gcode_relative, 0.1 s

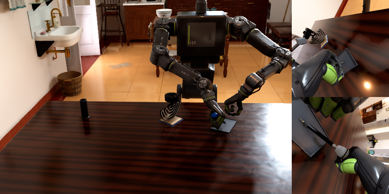R 604 43 50, 39 -30 -87, 36 92 -16, 0, tips 35 64 103, 20 37 69, 5 35 69, -9 31 64, -22 30 61. L 457 158 46, 20 3 -98, 40 91 11, 0, tips 17 -42 107, 19 -51 108, 6 -45 65, -10 -42 57, -22 -41 52. Base. Camera 1986 -103 828, -91 -11 -40, -11 99 -4

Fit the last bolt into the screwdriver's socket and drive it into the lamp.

T2 G91 G1 X0.0 Y0.0 Z0.0 A0.0 B0.0 C0.0 S0.5
